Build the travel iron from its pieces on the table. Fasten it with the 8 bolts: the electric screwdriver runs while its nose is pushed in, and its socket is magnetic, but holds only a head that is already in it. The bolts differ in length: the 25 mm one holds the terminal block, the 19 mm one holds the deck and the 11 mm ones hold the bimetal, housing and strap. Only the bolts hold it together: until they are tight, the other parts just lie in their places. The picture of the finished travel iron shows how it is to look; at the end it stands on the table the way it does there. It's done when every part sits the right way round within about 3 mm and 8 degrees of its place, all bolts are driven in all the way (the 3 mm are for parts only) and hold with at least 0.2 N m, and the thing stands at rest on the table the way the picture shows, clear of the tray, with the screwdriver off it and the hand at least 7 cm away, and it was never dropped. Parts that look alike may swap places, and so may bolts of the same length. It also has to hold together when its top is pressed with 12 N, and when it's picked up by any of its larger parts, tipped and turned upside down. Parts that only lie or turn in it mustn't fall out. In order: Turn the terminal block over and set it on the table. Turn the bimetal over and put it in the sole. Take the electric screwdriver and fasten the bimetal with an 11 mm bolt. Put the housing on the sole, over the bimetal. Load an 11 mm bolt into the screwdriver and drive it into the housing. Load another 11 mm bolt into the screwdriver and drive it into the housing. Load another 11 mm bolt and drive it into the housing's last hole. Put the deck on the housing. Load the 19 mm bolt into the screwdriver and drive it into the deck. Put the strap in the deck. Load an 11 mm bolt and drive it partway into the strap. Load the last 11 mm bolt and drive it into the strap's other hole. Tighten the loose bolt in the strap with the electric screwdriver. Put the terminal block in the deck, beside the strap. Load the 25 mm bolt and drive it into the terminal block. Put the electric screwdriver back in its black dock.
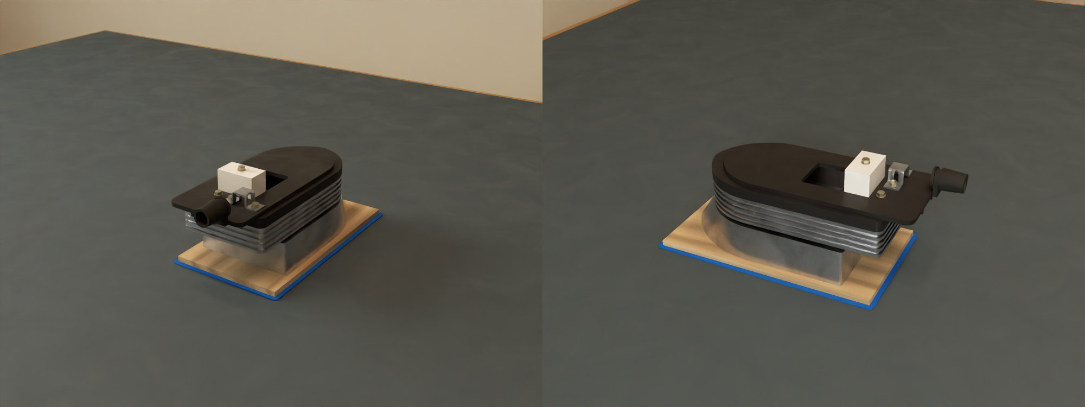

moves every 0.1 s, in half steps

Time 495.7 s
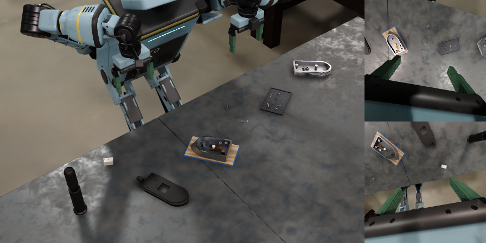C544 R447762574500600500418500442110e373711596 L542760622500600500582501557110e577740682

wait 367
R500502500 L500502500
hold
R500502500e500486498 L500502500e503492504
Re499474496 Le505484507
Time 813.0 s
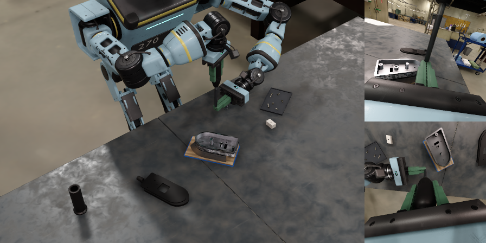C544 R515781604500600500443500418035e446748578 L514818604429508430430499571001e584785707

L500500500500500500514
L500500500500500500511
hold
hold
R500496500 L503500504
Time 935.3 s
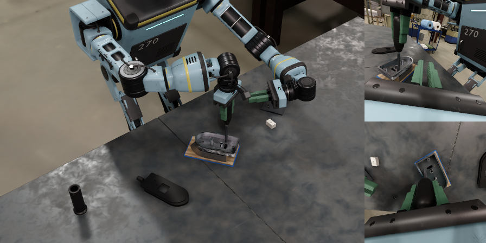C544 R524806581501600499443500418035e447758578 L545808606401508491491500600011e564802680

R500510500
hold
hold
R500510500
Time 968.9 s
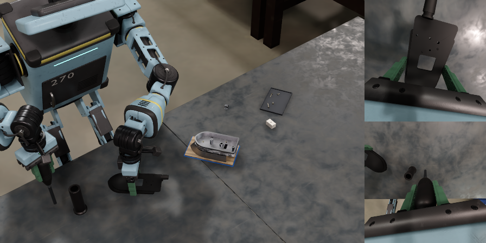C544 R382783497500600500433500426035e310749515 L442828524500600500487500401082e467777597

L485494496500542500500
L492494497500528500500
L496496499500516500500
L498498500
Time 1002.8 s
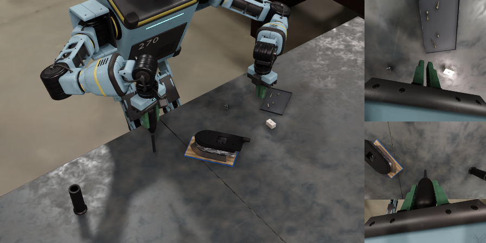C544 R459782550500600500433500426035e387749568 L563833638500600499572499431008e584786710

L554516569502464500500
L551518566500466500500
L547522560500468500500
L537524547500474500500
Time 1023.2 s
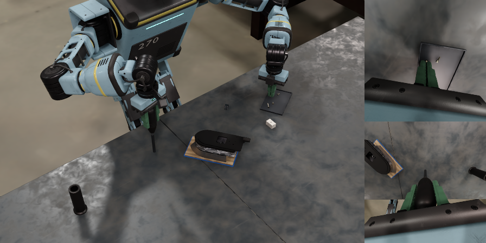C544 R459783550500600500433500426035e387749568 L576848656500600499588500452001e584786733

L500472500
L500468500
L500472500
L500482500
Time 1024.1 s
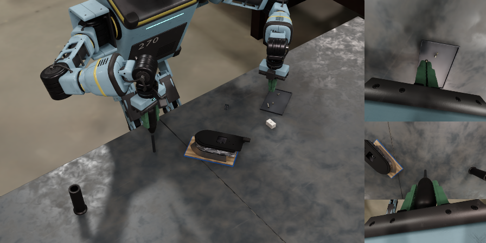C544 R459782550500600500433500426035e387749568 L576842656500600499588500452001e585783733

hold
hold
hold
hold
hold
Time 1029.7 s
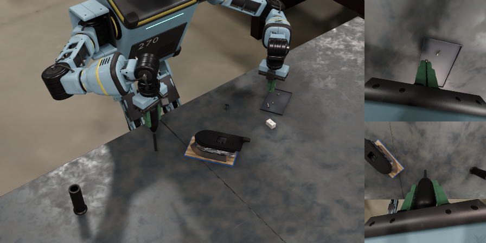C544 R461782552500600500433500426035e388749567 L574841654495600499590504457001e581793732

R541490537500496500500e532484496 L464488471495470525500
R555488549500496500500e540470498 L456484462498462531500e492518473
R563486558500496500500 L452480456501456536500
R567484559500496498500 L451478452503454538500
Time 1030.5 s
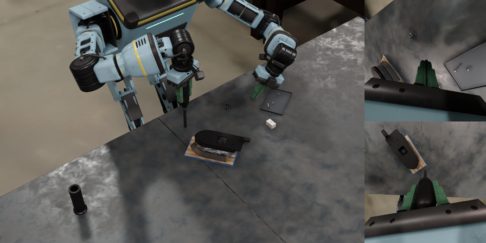C544 R488778576500600499438499422035e412742567 L553833635447584487582554519001e577802718

R567486559500496498500 L454480458518462540500
R565488558500496498500e567484517 L456480458520464540500
R563492558500496500500 L454478460524466539500e482518470
R563498558500496500500e568488523 L456478460528466541500
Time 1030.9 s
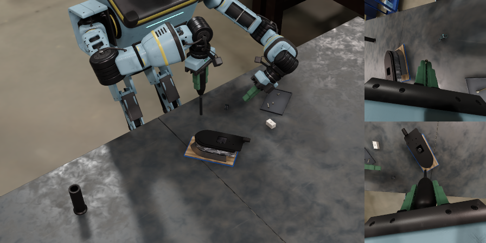C544 R503776589500600499440499420035e428739571 L543829626428567483553569549001e572806711

R563504558500496500500 L456480460530468542500
R557498551500496498500 L458474457530470540500
R549506546 L456480460534472540500
R537502533500498498500 L458478459536474541500
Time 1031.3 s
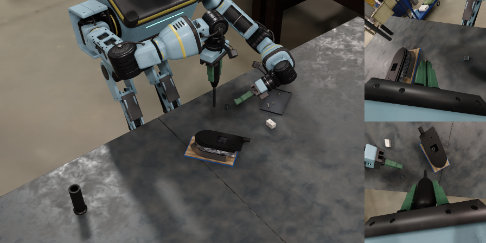C544 R515777600500600499442500418035e441738577 L534823617414546479517565574001e567810704

R523500523 L458476459536476541500
R512500511500498500500 L458478461538478541500
L459480463540480541500
L457484468542484541500
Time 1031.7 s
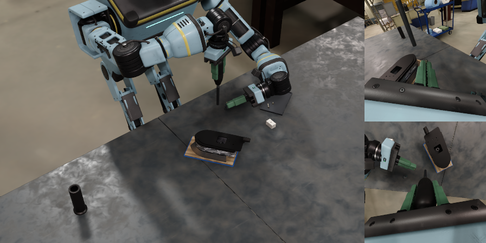C544 R517777602500600499443500418035e445738579 L525818608406523475486540591001e561814697

L458488472542488539500
L459494479539490535500
L462498485536492529500
L471500492527496522500
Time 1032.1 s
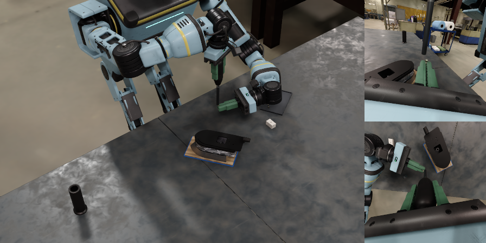C544 R517777602501600499443500418035e445738579 L516817604404507474474507596001e555818694

L481502497516498514500
L492502497507498507500
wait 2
L500498500500500500500
hold
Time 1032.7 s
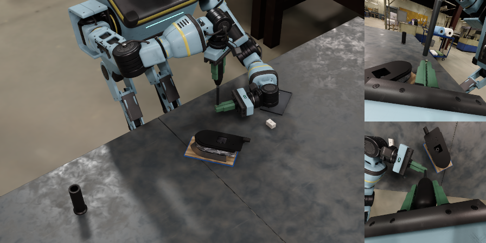C544 R517777602501600499443500418035e445738579 L514817603404503473473500596001e553819694

hold
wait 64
R496500503
R495504505
R493508507
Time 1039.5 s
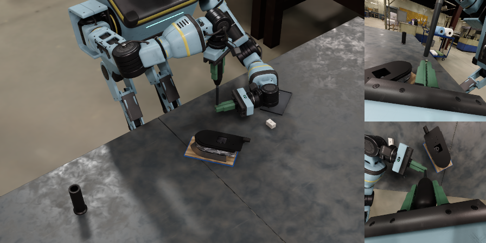C544 R516778603501600499443500418035e445739579 L514817603404503473473501596001e553819694

R493510505
R496510503
R498508502
R500508500
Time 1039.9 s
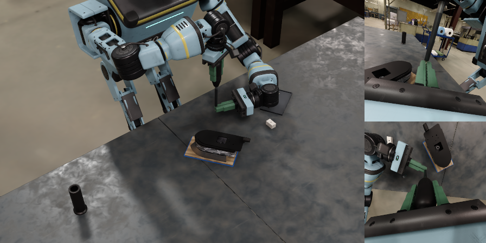C544 R515780603501600499443499418035e444740578 L514818603404503473473501596001e553819694

R500508500
R500510500
R500512500
hold
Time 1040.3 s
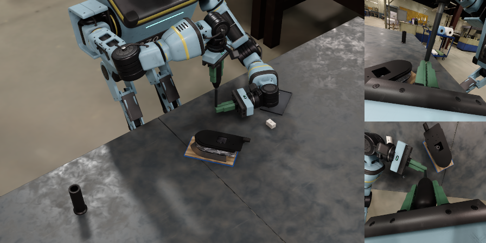C544 R515781603501600499443500418035e444741578 L514818603404504473473500596002e553819694

hold
R500502500
R500498500
R500496502
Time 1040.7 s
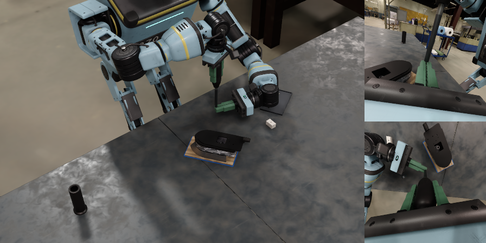C544 R515781603501600499443500418035e444741578 L514818603404504473473500596001e553819694

R500496502
hold
hold
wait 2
Re518574498
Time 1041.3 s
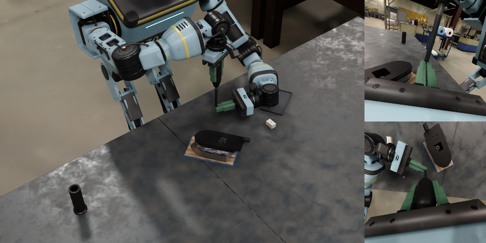C544 R515780604500600499443499418035e444740578 L514817603404503473473501596001e553819694

Le506504501
R500502498
hold
L498504502
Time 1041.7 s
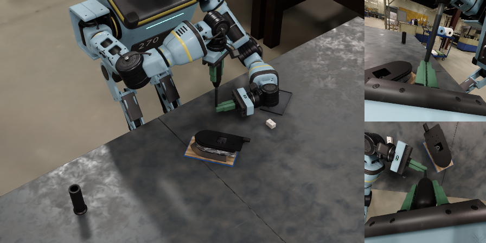C544 R515781603501600499443500418035e446749578 L514817603404503473473501596001e554819694

hold
hold
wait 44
L500500500500500500515
L500500500500500500510
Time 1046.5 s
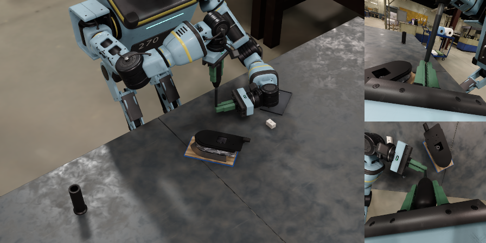C544 R515781603501600499443500418035e446749578 L514817603404503473473501596011e554820694

R500498500
hold
L500500502
R500496500 L506500503
R500492500e498488500 L515500504
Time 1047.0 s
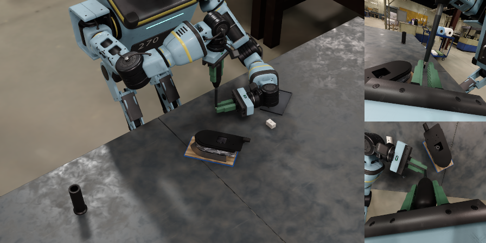C544 R515781603501600499443500418035e446749578 L515818604404503473473500596011e554820694

R503490494e496478501 L523500507499502496500
R506488485e494474501 L528502512497504490500
R514490468e494468503 L525508517491506479500
R521492451e495458505 L519512522485510468500e527482508
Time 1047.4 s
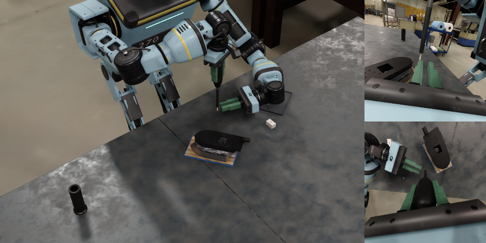C544 R517779600500600499443499418035e446744578 L520818606404511475476506597011e558816695

R529494433e501464508 L511516525480516458500
R533496421500502498500 L504522530477520453510
R535498416 L504516528475522451500
R533506417500500500500 L504520530475526451500
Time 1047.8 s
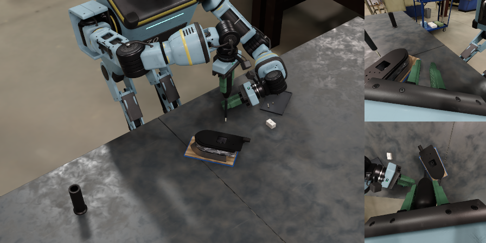C544 R524778583501600500442500418035e448740581 L522822612410540484495527596021e564812697

R527512430 L506518529475528453500
R521518447 L506518529476530455500
R513528466e515508508 L506518529474534457500
R508534483 L506518529474536459500e519480503
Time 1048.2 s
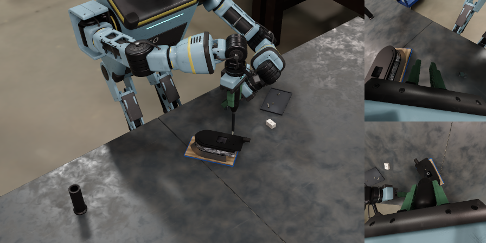C544 R529783571501600500443500418035e454742584 L523827619426567493529542586021e569808697

R501532494 L506516531476538461500
R500524500 L508512527476540461500
R498528500 L506522531479542465500
R498512502 L510514529477544467500
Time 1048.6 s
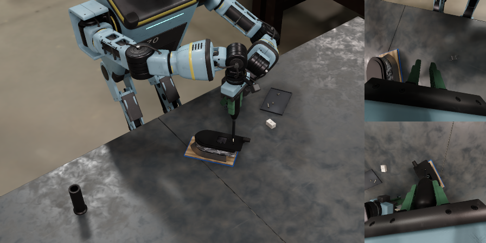C544 R529790570501600500443500418035e453744583 L525830625448585498565541564021e572804698

R498504502 L508514529479548469500
R500500502 L506514531481550468500
L508514531483550468500
L508512529486552470500
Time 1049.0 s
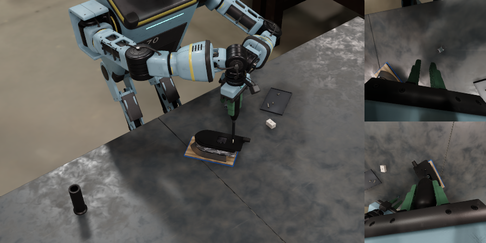C544 R529790570501600500443500418035e453745583 L526834632470595500592529528021e574801700

L508512529488554471500
L508510527490554473500
L506514525495550477500
L505518523497544478500
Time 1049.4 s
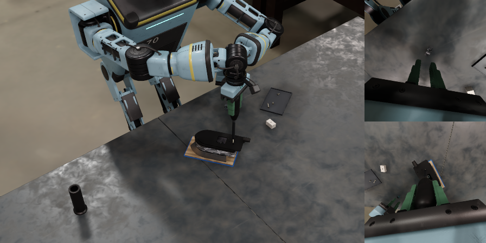C544 R529790570501600500443500418035e453745583 L528837638491600500599509487021e576799700

L504522518498534484500
L501524510499522490500
L501522506499510496500
L500516502
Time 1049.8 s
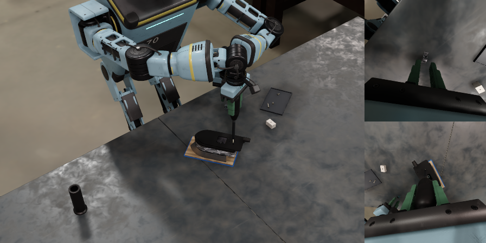C544 R529790570501600500443500418035e453745583 L528841641499600500595500468021e576799701

hold
L500502500
hold
hold
hold
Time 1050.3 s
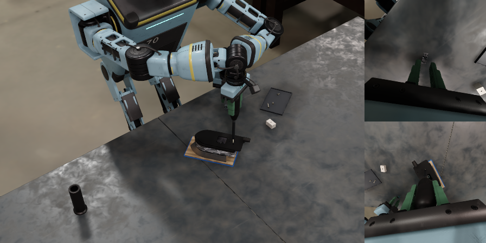C544 R529790570501600500443500418035e453745583 L529843641499600500595501469021e576799701

hold
hold
hold
hold
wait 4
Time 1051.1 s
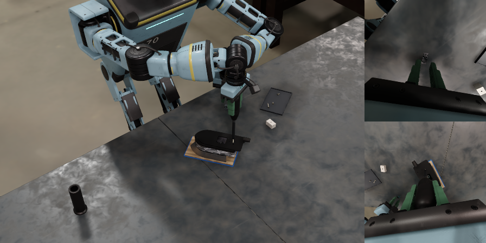C544 R529790570501600500443500418035e453745583 L529843641499600500595501469021e576799701

hold
hold
hold
hold
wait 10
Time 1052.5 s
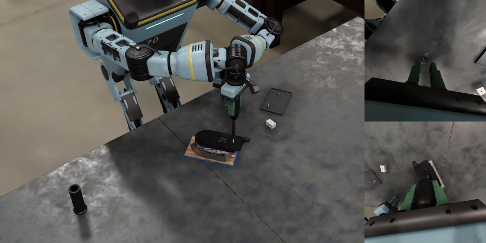C544 R529790570501600500443500418035e453745583 L529843641499600500595501469021e576799701

hold
hold
hold
hold
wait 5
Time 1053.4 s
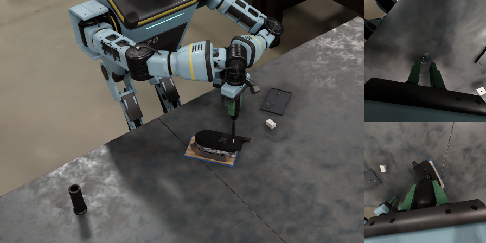C544 R529790570501600500443500418035e453745583 L529843641499600500595501469021e576799701

hold
hold
hold
hold
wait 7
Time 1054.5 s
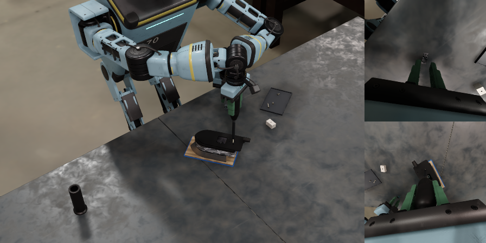C544 R529790570501600500443500418035e453745583 L529843641499600500595501469021e576799701

hold
hold
hold
hold
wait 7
